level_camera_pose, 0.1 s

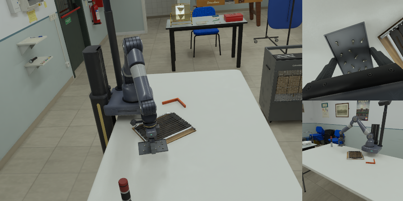R -78 857 1093, 0 100 0, -10 0 100, 96. Base. Camera 986, -5 48 88, 100 10 0
R480714523500600500490500600096 B500500500

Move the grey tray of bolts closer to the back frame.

R480724523500600500490500600086
